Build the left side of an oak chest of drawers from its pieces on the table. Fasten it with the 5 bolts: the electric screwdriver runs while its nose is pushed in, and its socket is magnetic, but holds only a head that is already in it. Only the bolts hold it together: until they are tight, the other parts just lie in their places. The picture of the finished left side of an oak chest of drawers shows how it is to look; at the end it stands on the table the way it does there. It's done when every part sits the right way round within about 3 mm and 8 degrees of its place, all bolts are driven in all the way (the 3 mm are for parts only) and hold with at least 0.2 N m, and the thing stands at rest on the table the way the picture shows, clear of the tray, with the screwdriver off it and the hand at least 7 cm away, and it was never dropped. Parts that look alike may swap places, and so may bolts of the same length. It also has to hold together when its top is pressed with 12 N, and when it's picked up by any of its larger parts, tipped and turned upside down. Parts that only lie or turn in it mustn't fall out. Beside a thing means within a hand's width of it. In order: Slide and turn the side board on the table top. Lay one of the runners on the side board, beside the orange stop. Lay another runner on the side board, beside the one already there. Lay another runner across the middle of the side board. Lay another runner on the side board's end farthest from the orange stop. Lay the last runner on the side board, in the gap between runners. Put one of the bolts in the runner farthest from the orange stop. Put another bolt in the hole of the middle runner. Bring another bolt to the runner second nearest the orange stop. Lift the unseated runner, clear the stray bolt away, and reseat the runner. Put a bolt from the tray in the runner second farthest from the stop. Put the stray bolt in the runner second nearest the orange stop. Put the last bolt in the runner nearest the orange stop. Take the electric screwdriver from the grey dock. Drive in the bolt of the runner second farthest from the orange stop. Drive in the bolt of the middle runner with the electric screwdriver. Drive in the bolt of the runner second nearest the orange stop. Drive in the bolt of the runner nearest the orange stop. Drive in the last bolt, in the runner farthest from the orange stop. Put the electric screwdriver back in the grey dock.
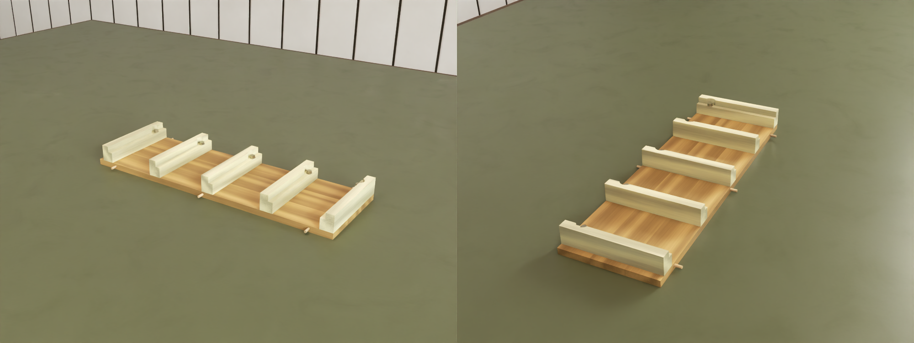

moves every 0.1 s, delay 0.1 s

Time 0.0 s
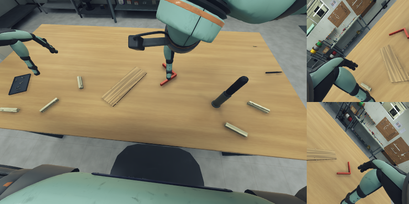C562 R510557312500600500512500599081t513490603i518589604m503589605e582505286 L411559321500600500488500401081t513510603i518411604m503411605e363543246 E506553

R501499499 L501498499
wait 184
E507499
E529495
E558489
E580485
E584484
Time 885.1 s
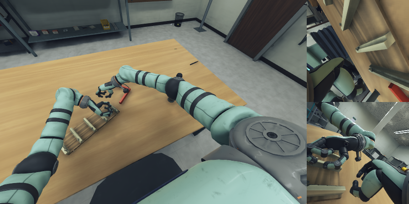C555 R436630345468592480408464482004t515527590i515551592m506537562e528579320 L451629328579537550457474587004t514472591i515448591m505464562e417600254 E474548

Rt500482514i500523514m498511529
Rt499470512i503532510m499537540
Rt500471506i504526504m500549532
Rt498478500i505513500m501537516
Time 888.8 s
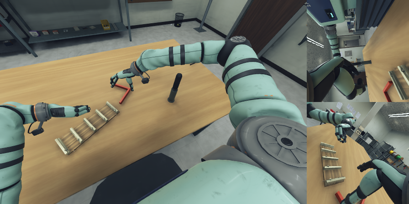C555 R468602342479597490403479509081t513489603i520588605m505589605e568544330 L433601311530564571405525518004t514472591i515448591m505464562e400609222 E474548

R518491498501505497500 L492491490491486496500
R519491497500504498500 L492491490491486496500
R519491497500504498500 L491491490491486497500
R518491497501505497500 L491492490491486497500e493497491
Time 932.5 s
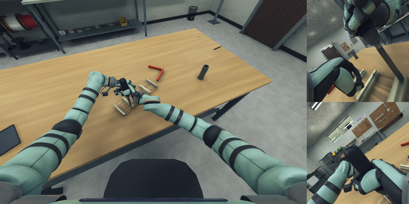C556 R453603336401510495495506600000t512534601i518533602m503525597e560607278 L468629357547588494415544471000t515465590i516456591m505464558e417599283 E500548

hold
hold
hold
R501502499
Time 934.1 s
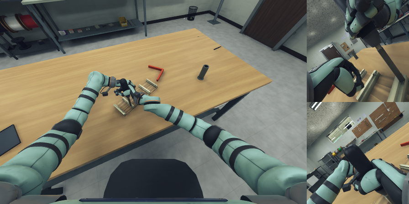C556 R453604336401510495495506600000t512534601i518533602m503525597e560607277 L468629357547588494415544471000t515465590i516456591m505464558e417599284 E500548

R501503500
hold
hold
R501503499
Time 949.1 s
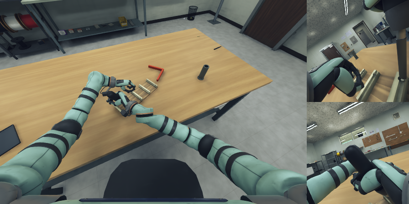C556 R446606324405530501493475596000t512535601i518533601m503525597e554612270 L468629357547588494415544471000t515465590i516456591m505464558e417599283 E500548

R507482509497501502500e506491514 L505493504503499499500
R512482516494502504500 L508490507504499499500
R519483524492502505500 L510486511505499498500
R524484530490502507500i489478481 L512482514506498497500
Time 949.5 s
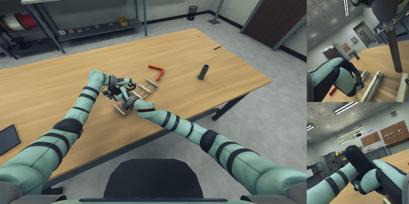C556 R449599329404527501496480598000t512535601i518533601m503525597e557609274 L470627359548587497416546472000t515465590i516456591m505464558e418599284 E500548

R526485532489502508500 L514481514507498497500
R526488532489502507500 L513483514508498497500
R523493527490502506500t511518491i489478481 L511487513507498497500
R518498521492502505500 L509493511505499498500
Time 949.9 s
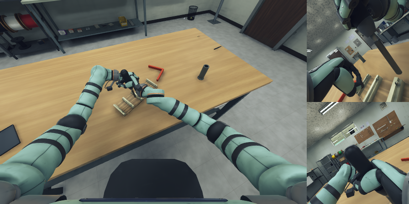C556 R459594343401516501500495600000t512535601i518533602m503525597e564603281 L475620366553585507419553475000t515465590i516456591m505464558e422597287 E500548

R512504514495502503500 L506500507504499499500
R508508507497502502500 L503505503
R504508502 L502505500
R500505499i489477480 L501504499
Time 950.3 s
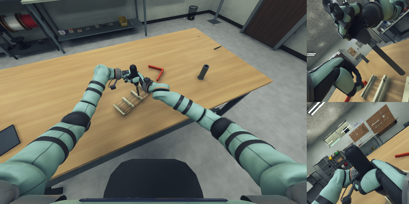C556 R465596350400509502503505600000t512535600i518533602m503525597e567601282 L478620370554583513420556476000t515465590i516456591m505464558e426595289 E500548

R500502498500500499500
R501499499
Ri489478481
hold
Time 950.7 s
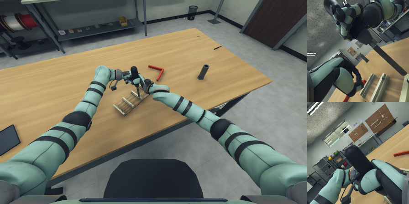C556 R465598350400509502503505600000t512535601i518533602m503525597e567601282 L478621370554583513420556476000t515465590i516456591m505464558e426595290 E500548

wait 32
Ri489478481
hold
hold
Ri489479482
hold
hold
hold
hold
R500499499
R500501499
R500503499
R500504499
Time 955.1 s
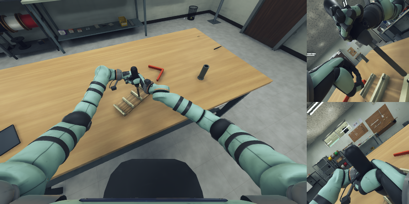C556 R465598350400509502503505600000t512535600i518533602m503525597e567602282 L478622370554583513420556476000t515465590i516456591m505464558e426595290 E500548

R500504499
R501503499
R501501499
Ri489478481
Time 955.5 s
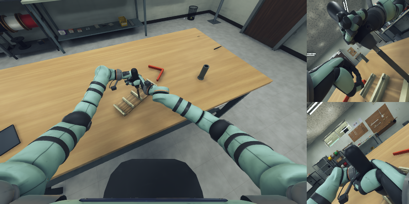C556 R465601350400509502503505600000t512535600i518533602m503525597e566602281 L478622370554583513420556476000t515465590i516456591m505464558e426595290 E500548

hold
hold
Ri489479482
hold
hold
hold
hold
hold
hold
hold
hold
hold
hold
hold
hold
Ri489478481
hold
hold
Ri489479482
hold
hold
hold
Rt511518492
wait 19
R500499499
R500500498
R501500498
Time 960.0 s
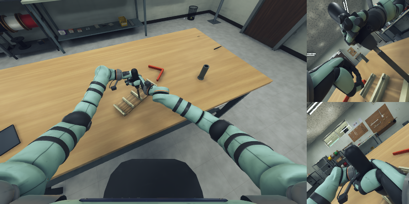C556 R465601350400509502503505600000t512535601i518533601m503525597e566602281 L478621370554583513420556476000t515465590i516456591m505464558e426595290 E500548

R501500498
R500501498
R500503499
R500504499
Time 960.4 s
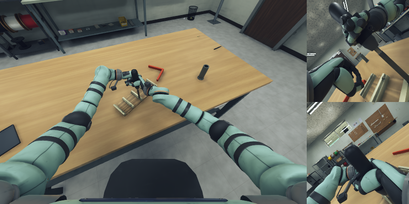C556 R465602350400510502503505600000t512535601i518533601m503525597e566603281 L478621371554583513420556476000t515465590i516456591m505464558e426595290 E500548

R500504499
R501504500i489479481
Ri489479482
R501502499t511519491
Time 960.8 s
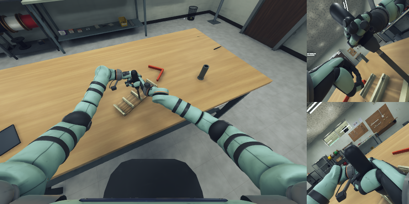C556 R465603350401510502503505600000t512535601i518532601m503525597e566603281 L478622371554583513420556476000t515465590i516456591m505464558e426595290 E500548

Ri489478481
R501502499i489479482
hold
R500503499i490479482
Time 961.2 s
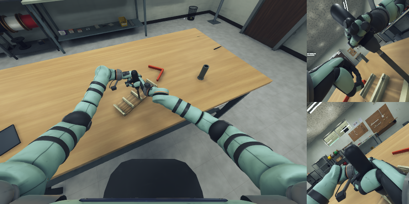C556 R465603350401510502503505600000t512535601i518533602m503525597e566603281 L478621371554583513420556476000t515465590i516456591m505464558e426595290 E500548

hold
hold
Ri489479482
R501503499
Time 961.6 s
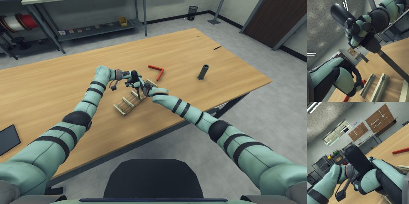C556 R465604350401511502503505600000t512535601i517532601m503525597e565603281 L478621371554583513420556476000t515465590i516456591m505464558e426595290 E500548

hold
R500503500i490479483
hold
R501503500
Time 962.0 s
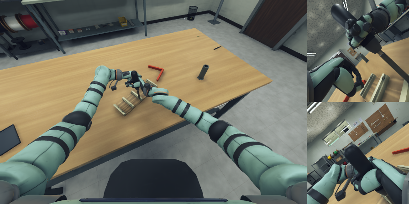C556 R465604350401511502503505600000t512535601i518533602m503525597e565603281 L478621371554583513420556476000t515465590i516456591m505464558e426595290 E500548

Rt511518492
R502503499
hold
R501503499
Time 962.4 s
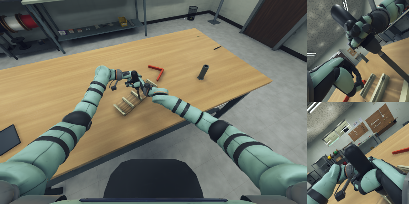C556 R465604350401511502503505600000t512535601i518533602m503525597e565603281 L478621371554583513420556476000t515465590i516456591m505464558e426595290 E500548

hold
hold
hold
R500503499
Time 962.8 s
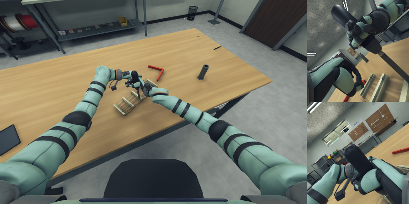C556 R465604350401511502503505600000t512535601i518533602m503525597e565603281 L478621371554583513420556476000t515465590i516456591m505464558e426595290 E500548

R500504499
hold
hold
R501504500
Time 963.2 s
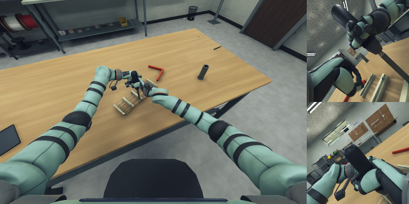C556 R465605350401511502503505600000t512535601i518533602m503525597e565603281 L478621371554583513420556476000t515465590i516456591m505464558e426595290 E500548

hold
hold
hold
hold
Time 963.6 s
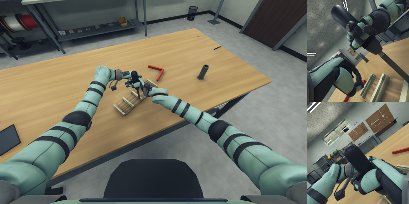C556 R465605351401511502503505600000t512535601i518533602m503525597e565603281 L478621371554583513420556476000t515465590i516456591m505464558e426595290 E500548

R501504499
hold
R501504500
R501504500
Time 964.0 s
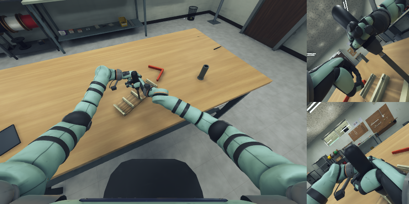C556 R465605351401511502503505600000t512535601i518533602m503525597e565603281 L478621371554583513420556476000t515465590i516456591m505464558e426595290 E500548

hold
R501505499
hold
hold
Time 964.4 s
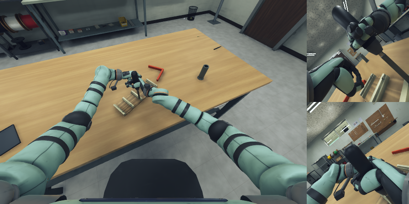C556 R465605351401511502503505600000t512535601i518533602m503525597e565603281 L478621371554583513420556476000t515465590i516456591m505464558e426595290 E500548

hold
hold
R501505500
hold
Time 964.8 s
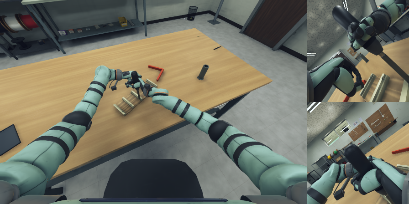C556 R465605351401511502503505600000t512535601i518533602m503525597e565603281 L478621371554583513420556476000t515465590i516456591m505464558e426595290 E500548

hold
hold
hold
hold
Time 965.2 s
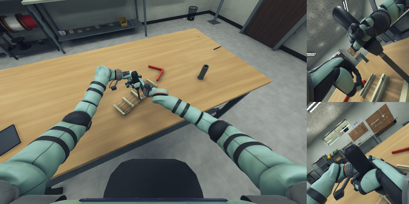C556 R465605351401511502503505600000t512535601i518533602m503525597e565603281 L478621371554583513420556476000t515465590i516456591m505464558e426595291 E500548

hold
hold
hold
hold
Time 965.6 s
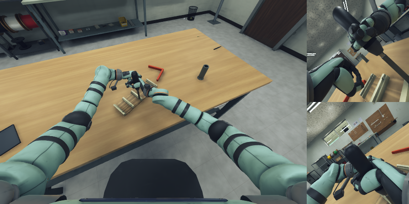C556 R465605351401511502503505600000t512535601i518533602m503525597e565603281 L478621371554583513420556476000t515465590i516456591m505464558e426595290 E500548

hold
hold
hold
hold
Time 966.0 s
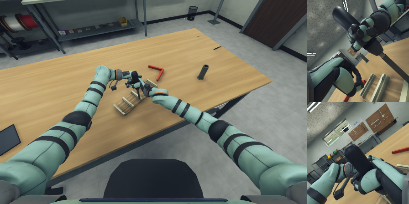C556 R465605351401511502503505600000t512535601i518533602m503525597e565603281 L478621371554583513420556476000t515465590i516456591m505464558e426595290 E500548

hold
hold
hold
hold
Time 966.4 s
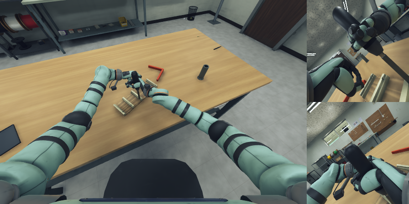C556 R465605351401511502503505600000t512535601i518533602m503525597e565603281 L478621371554583513420556476000t515465590i516456591m505464558e426595290 E500548

hold
hold
hold
hold
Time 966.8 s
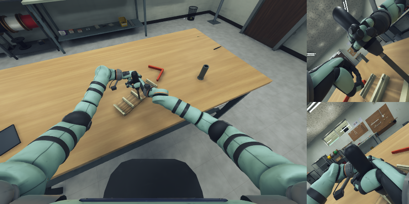C556 R465605351401511502503505600000t512535601i518533602m503525597e565603281 L478621371554583513420556476000t515465590i516456591m505464558e426595290 E500548

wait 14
R501503499
R501501499
R501499499
R499498498501500501500
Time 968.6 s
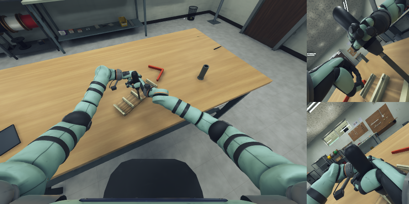C556 R465605350401511502503505600000t512535601i518533602m503525597e565603281 L478621371554583513420556476000t515465590i516456591m505464558e426595290 E500548

R497499495504500499500
R496500491506500498500
R495501488508500496500
R494502487510500495500e496506493
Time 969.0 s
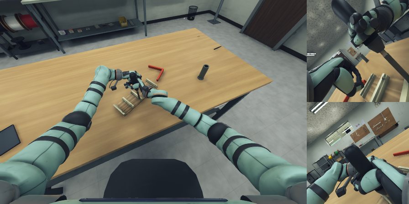C556 R463605348401515503503498600000t512535601i518533602m503525597e564605279 L478621371554583513420556476000t515465590i516456591m505464558e426595290 E500548

R494503487511500495500
R494504487510499495500
R494505487510500495500
R493505488510500495500
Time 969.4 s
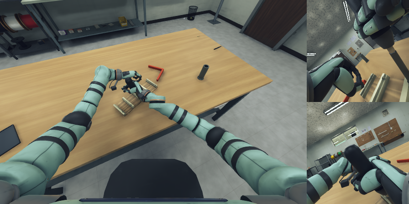C556 R461607343403523505501482598000t512535601i518533602m503525597e563607276 L478621371554583513420556476000t515465590i516456591m505464558e426595290 E500548

R494503489508500495500
R496501492506500497500
R498497494
R499494496501500500500
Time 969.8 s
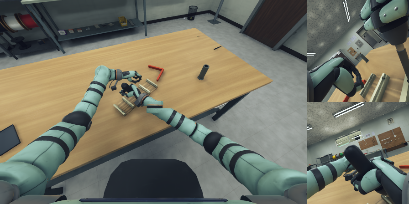C556 R458609339404528508500471596000t512535601i518533601m503525597e560611272 L478621370554583513420556476000t515465590i516456591m505464558e426595290 E500548

R500494497
R500495497
hold
R501498499
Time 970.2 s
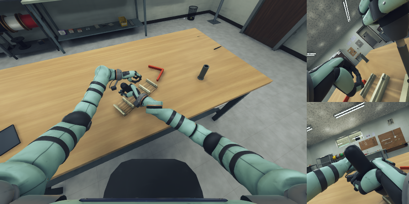C556 R458607338404528509500471596000t512535601i518533601m503525597e560611271 L478621370554583513420556476000t515465590i516456591m505464558e426595290 E500548

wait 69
Ri490479482
hold
Ri490479483
hold
hold
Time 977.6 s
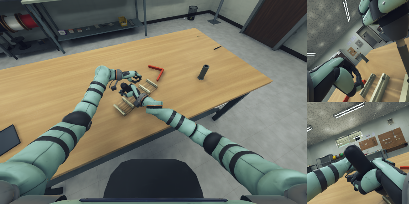C556 R458607338404528508500471596000t512535601i518533602m503525597e560611271 L478622370554583513420556476000t515465590i516456591m505464558e426595290 E500548

hold
R501497499
R500495498
R501491499
R502487500 L501498500
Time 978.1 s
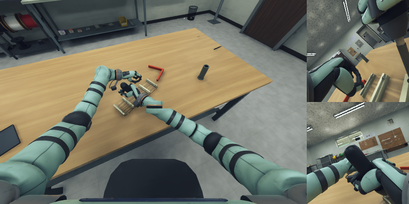C556 R458606338404528508500471596000t512535601i518533602m503525597e560611272 L478622370554583513420556476000t515465590i516456591m505464558e426595290 E500548

R505484504498500501500 L502496502501498499500
R510482511495500503500 L503494505502496499500
R517483518493500504500 L504492508502494499500
R522484525490501506500 L506489512503492499500
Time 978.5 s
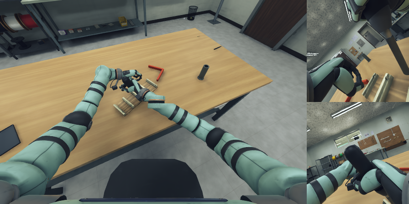C556 R461600342403525507501476597000t512535601i518533602m503525597e563608275 L479620373555582516422557474000t515465590i516456591m505464558e427595290 E500548

R525486529488501507500 L508488515504490499500
R525488532488501507500 L508488515504489499500
R523490530489501506500 L506490514504490499500
R520493526490501505500 L505494512503492499500
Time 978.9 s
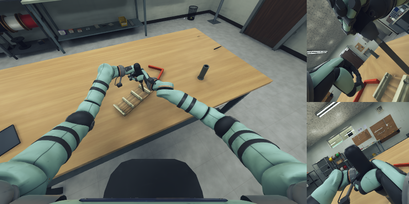C556 R471595355401515505504494600000t512535601i518533602m503525597e570599284 L482616380553580528428560466000t515465590i516456591m505464558e429595290 E500548

R515499519493501504500 L504499508502494500500
R510505512496501503500 L503505505502496500500
R505507506498500501500 L502507502
R502506501 L502506499501499500500
